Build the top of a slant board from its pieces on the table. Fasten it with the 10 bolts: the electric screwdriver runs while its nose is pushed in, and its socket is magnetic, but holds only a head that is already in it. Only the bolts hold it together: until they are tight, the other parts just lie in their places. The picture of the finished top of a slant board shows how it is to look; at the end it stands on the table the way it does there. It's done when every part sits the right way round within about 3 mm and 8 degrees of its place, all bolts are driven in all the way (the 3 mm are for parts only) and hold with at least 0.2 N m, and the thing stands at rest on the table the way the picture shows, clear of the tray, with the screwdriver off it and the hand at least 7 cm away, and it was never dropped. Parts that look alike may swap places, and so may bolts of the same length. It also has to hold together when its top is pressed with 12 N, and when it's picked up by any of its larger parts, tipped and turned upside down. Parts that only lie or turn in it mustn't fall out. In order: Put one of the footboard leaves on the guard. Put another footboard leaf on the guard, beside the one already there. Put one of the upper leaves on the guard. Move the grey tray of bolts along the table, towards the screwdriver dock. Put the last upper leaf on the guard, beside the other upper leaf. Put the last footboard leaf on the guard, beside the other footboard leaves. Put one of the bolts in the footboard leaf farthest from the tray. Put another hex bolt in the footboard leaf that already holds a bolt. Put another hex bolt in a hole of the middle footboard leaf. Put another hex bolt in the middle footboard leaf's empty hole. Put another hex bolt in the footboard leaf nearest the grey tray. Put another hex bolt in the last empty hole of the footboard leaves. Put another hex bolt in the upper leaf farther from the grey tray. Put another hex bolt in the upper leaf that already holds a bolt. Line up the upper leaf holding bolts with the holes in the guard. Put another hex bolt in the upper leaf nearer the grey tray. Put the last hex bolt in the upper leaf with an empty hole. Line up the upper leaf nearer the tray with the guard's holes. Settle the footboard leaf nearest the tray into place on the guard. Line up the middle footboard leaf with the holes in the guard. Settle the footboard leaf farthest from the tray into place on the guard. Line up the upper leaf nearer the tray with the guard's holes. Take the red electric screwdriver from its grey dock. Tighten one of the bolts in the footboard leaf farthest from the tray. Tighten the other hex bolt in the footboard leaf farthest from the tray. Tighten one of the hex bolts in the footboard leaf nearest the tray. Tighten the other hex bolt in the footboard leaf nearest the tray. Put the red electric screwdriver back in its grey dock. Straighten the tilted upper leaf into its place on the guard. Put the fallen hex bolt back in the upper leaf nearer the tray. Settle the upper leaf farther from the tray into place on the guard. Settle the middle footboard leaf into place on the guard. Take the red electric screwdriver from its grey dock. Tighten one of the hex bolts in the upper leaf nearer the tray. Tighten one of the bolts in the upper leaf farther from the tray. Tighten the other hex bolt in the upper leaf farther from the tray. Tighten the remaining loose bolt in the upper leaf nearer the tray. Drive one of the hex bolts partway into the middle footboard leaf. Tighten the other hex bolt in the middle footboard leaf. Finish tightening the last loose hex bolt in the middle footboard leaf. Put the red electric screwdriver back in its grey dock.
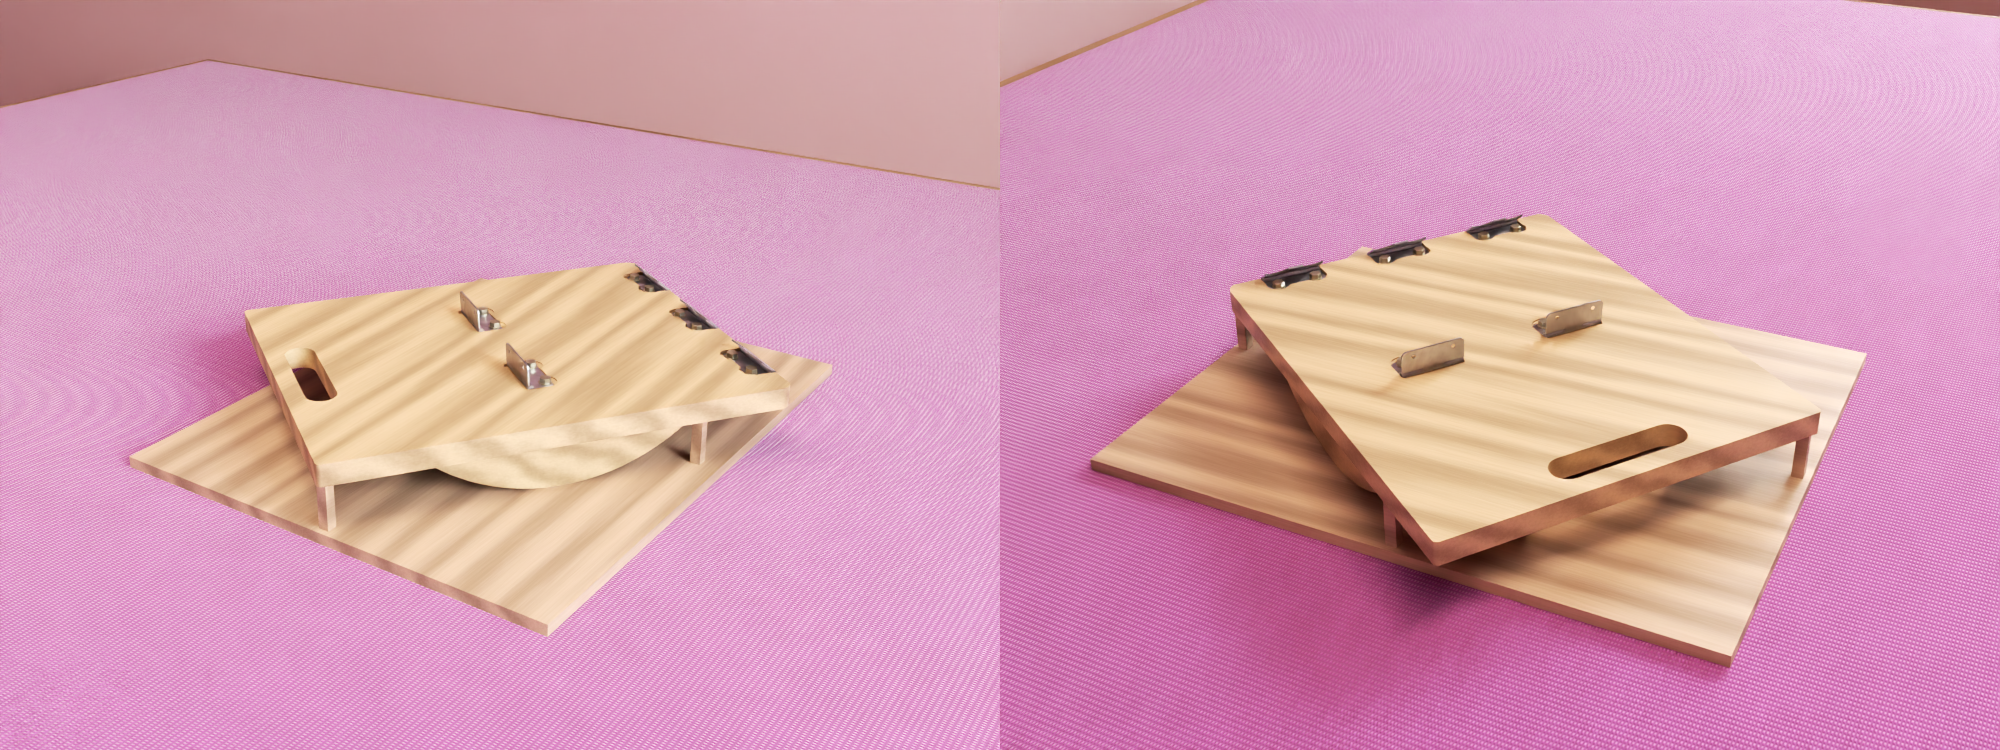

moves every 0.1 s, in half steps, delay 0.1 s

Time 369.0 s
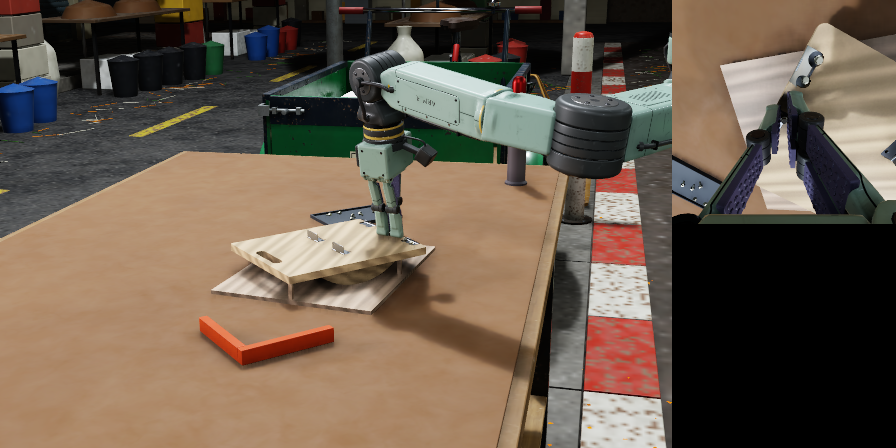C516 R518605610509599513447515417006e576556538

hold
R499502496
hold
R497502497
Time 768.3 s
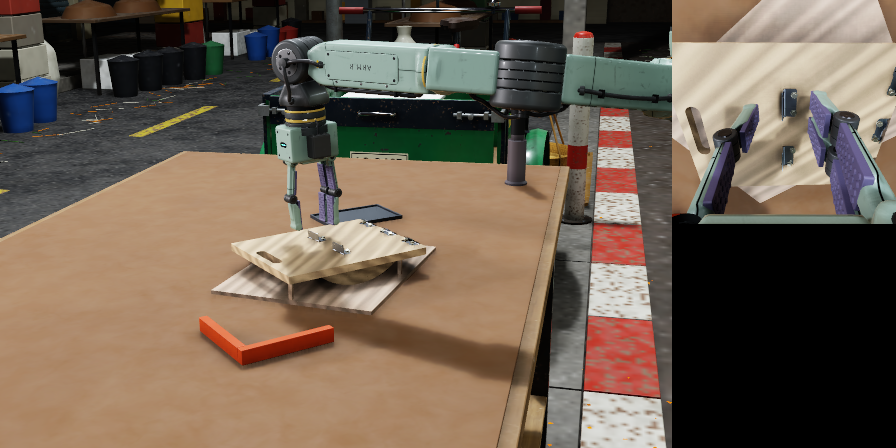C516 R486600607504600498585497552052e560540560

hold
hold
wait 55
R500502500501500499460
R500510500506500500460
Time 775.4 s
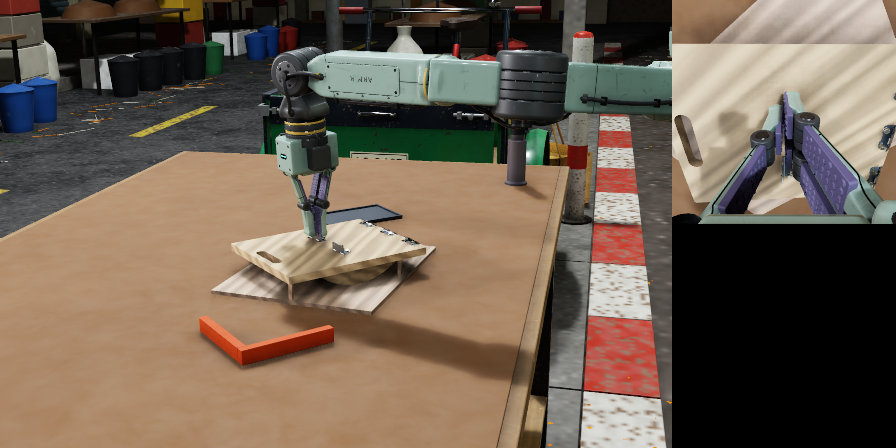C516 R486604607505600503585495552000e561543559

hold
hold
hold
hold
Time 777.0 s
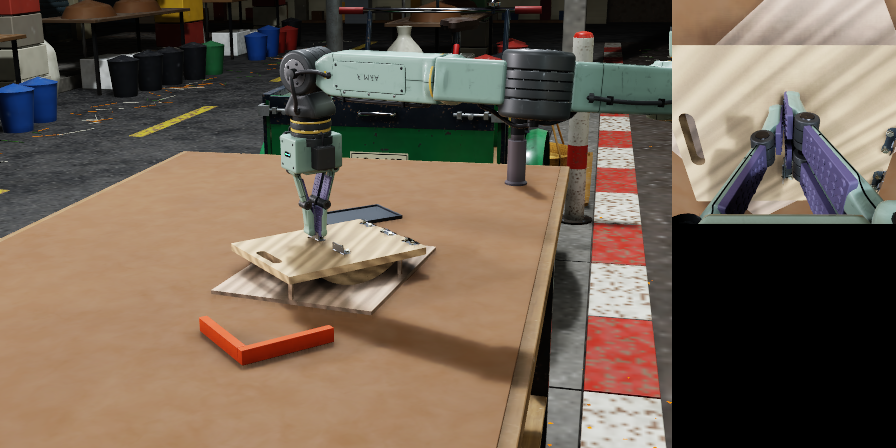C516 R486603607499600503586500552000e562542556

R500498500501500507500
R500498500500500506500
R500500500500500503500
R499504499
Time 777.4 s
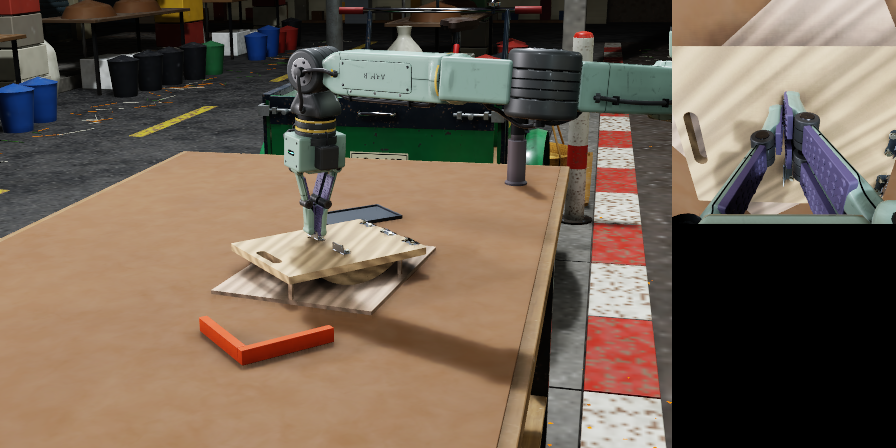C516 R486603607495600503586503552000e564542554

R500504500
R503504500
R504502499
hold
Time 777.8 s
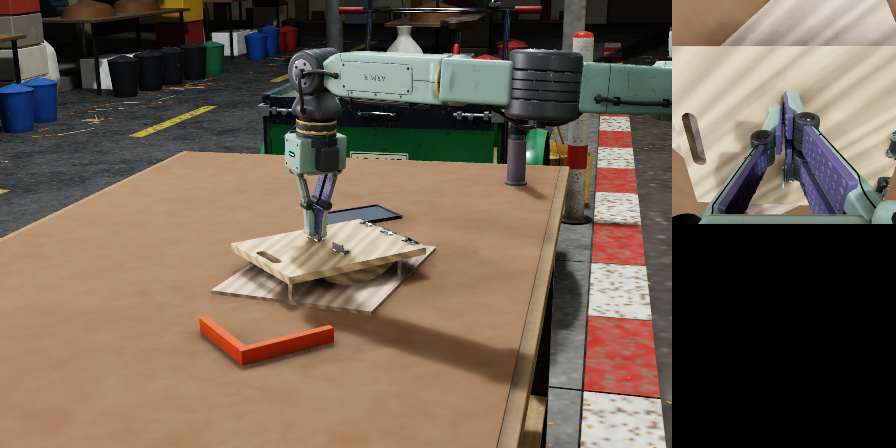C516 R486604607494600503586503552000e564542553

R503500497
hold
hold
R503502497
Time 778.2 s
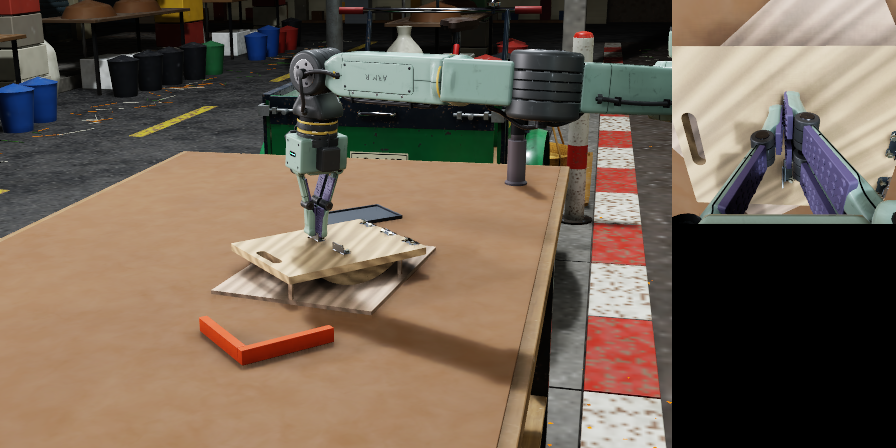C516 R486604607494600503586503552000e564542553

R503502497499500496500
hold
R501502499499498493500
hold
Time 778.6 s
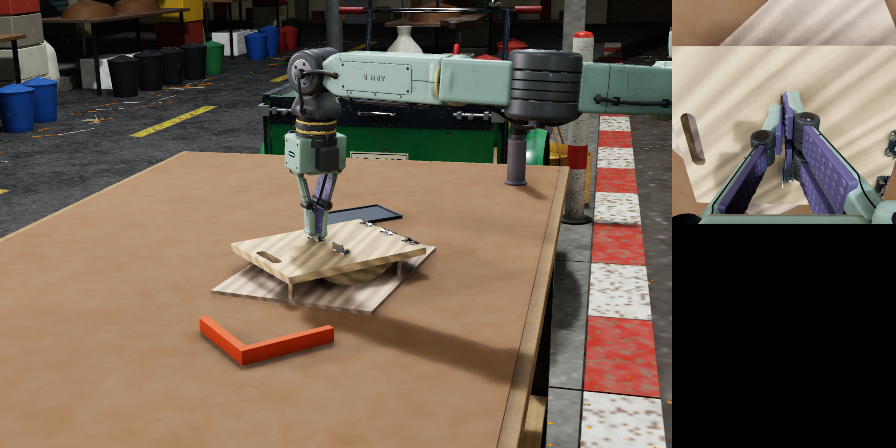C516 R486604607495600503586502552000e564542554

R501502499499500496500
R501502499499502496500
R500502497500500494500
R500502497500500494500
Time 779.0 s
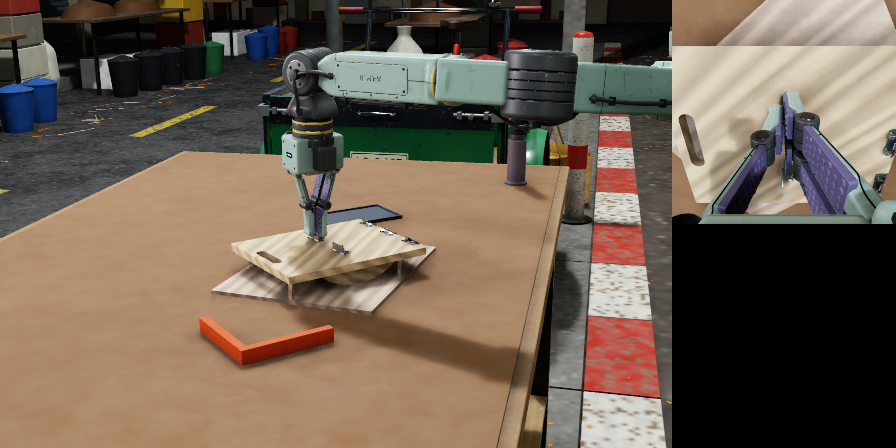C516 R486604607499600503586500552000e563542555

R501502499499500496500
R500502500499500496500
R500502500499500496500
R501502499499500496500
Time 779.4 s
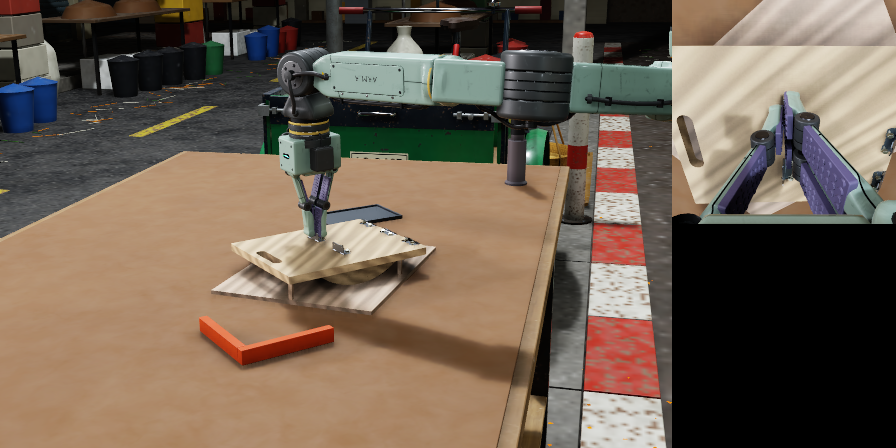C516 R486604607502600503585497552000e562543557

R501502499499500496500
hold
R501502499500500497500
hold
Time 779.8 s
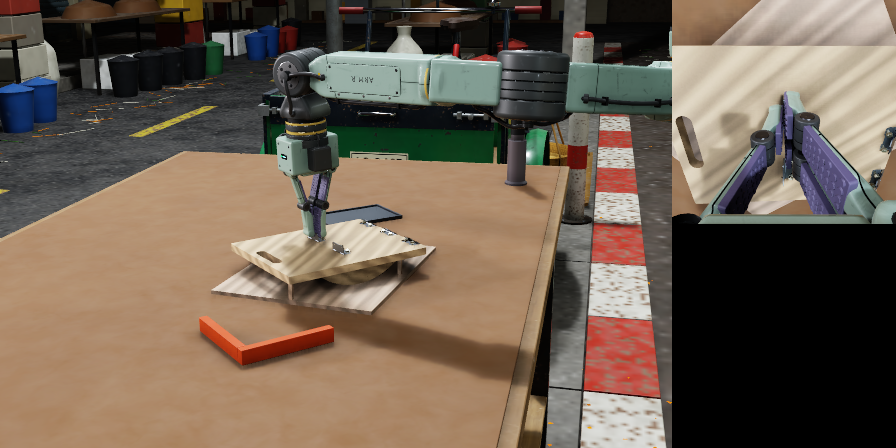C516 R486604607503600503585496552000e561543558

hold
R501500499499500499500
hold
hold
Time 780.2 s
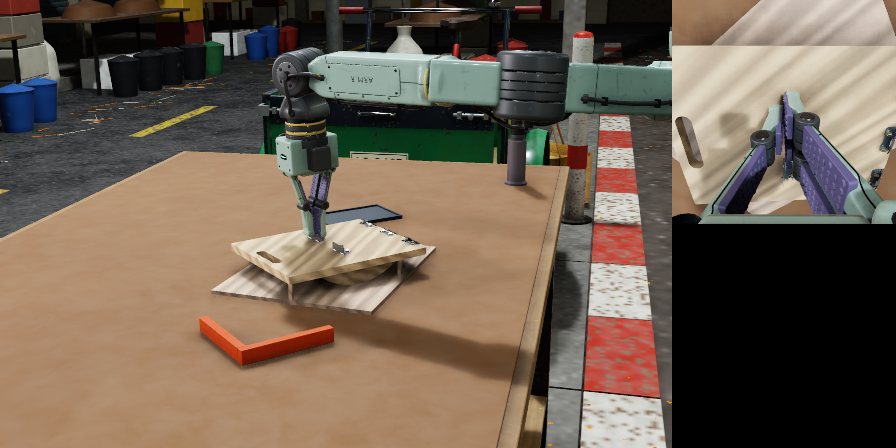C516 R486604607504600503585495552000e561543558

hold
hold
hold
hold
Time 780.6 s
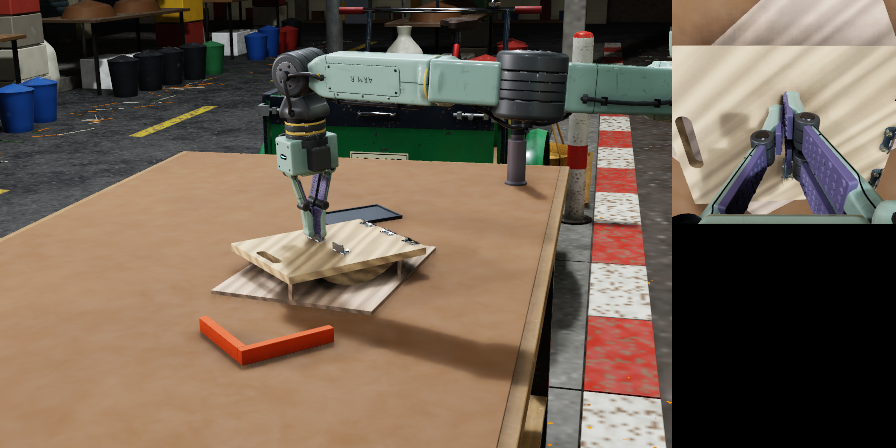C516 R486604607504600503585495552000e561543559

hold
hold
R501500499499500499514
R501500499499500499503
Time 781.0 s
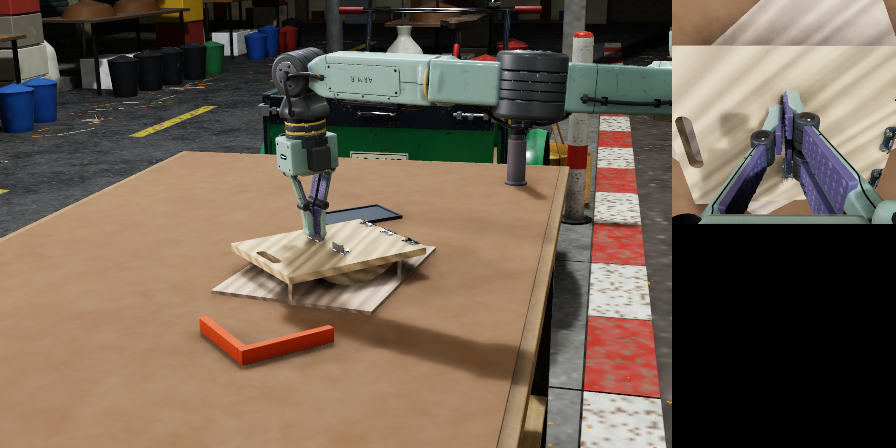C516 R486604607504600503585495552002e561543559

R500500500
hold
hold
hold
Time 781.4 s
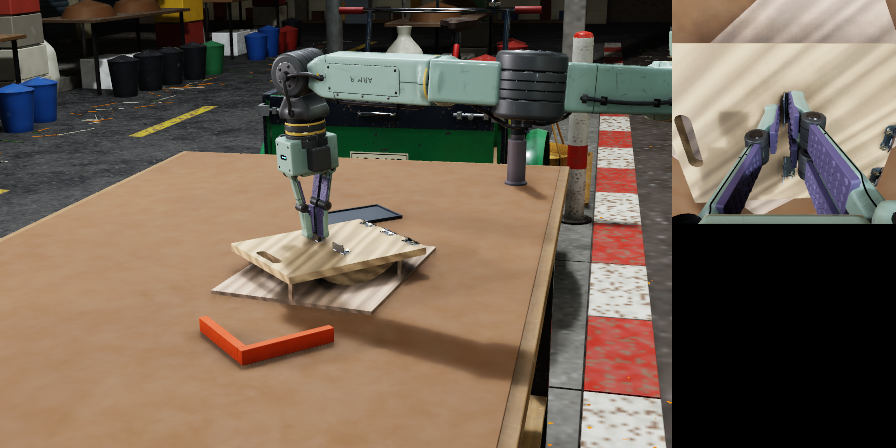C516 R486604607505600502585495552008e561543559

hold
hold
hold
hold
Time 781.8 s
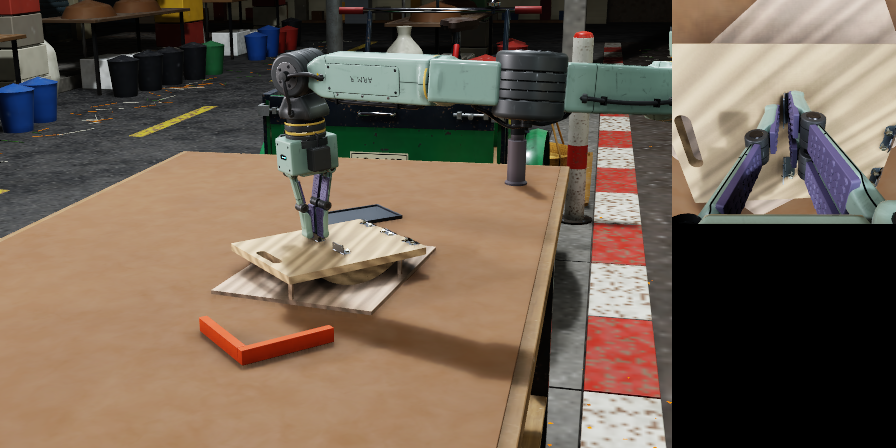C516 R486604607505600502585495552008e561543559

hold
hold
hold
hold
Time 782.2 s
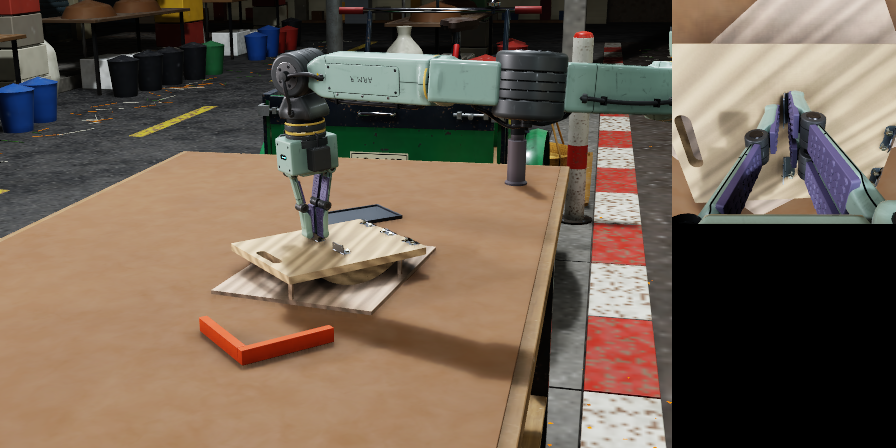C516 R486604607505600502585495552008e561543559

hold
hold
hold
hold
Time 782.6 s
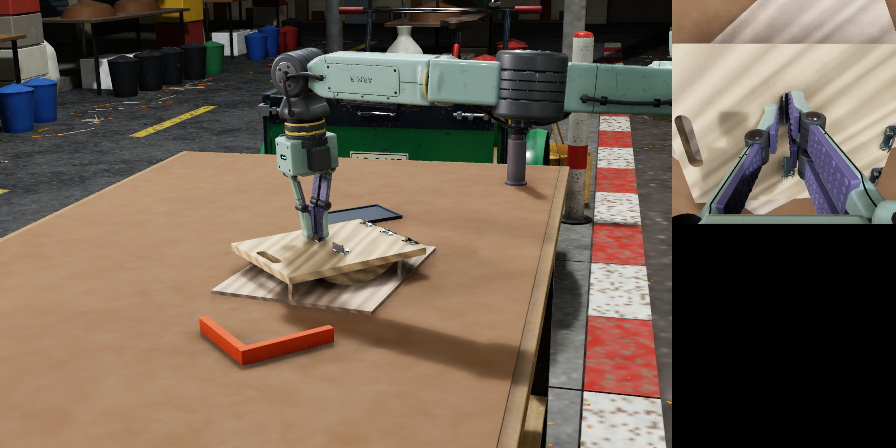C516 R486604607505600502585495552008e561543559

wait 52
R499502499
hold
hold
R500500500500500500492
hold
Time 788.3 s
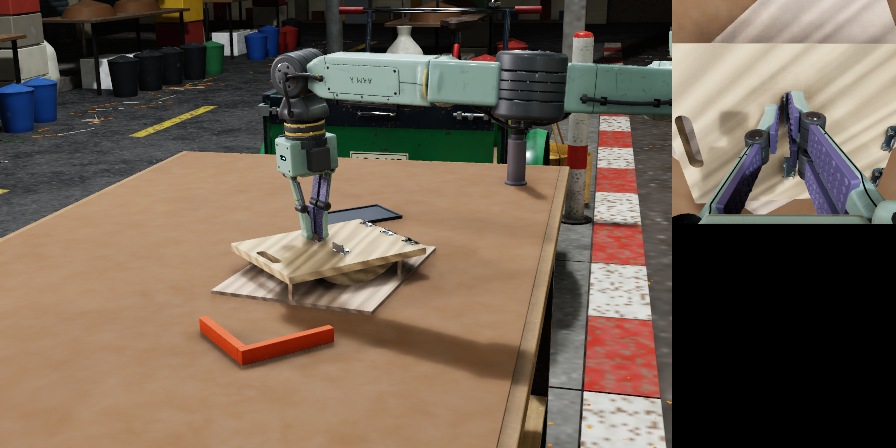C516 R486604606505600502585495552008e561543559

hold
hold
hold
hold
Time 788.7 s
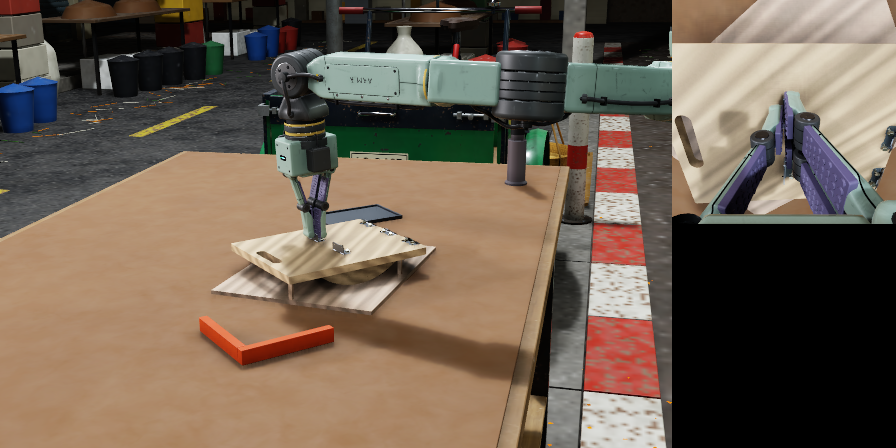C516 R486604606505600502585495552000e561543559

hold
hold
hold
hold
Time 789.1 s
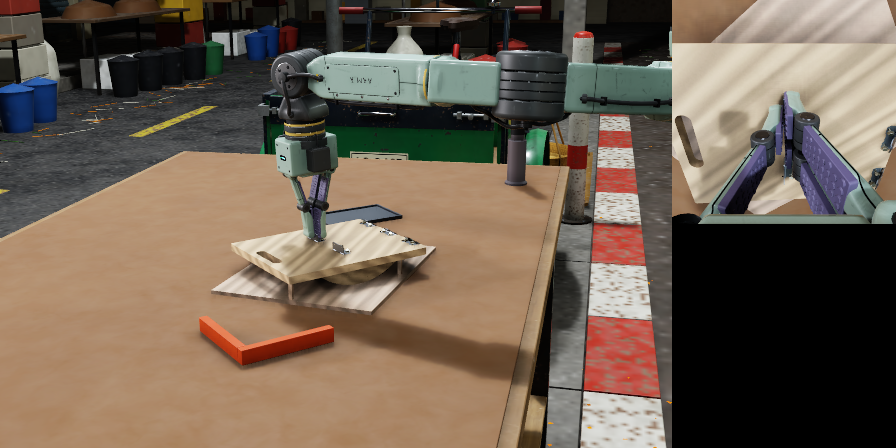C516 R486604606505600502585495552000e561543559

hold
hold
hold
hold
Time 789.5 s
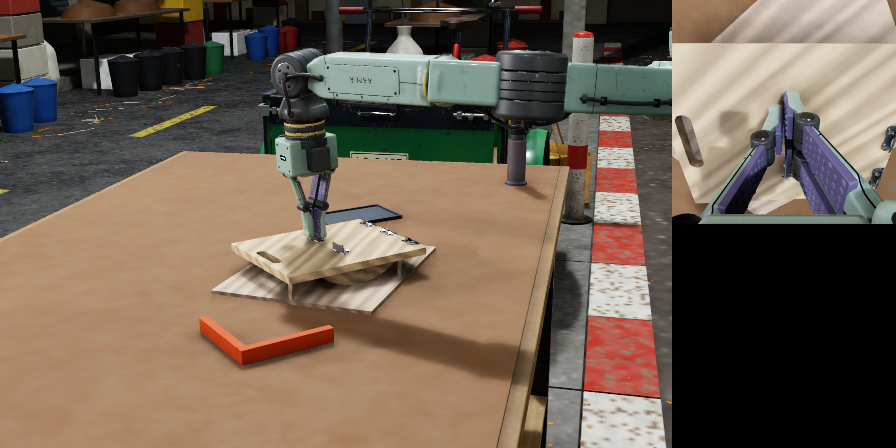C516 R486604606505600502585495552000e561543559

hold
hold
hold
R503500500
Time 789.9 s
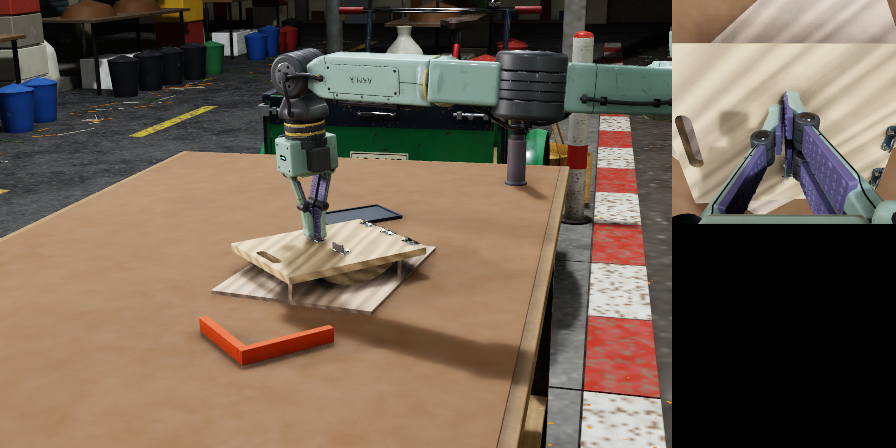C516 R486604606505600502585495552000e561543559

hold
hold
hold
hold
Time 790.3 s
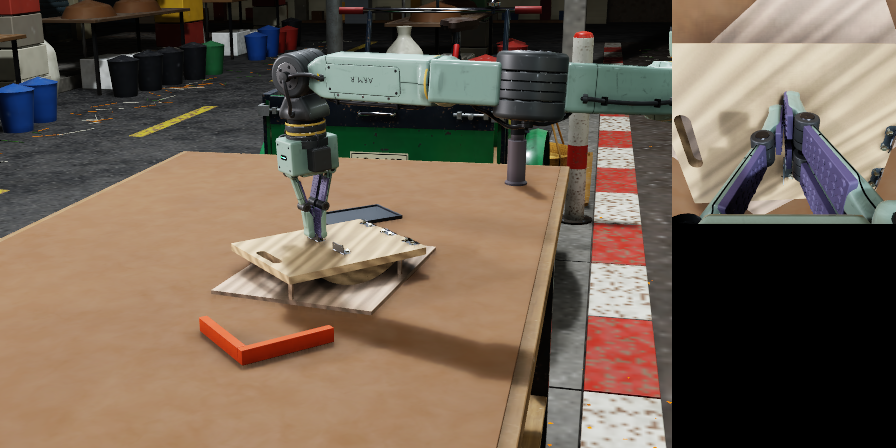C516 R486604607504600502585495552000e561543559

hold
hold
hold
hold
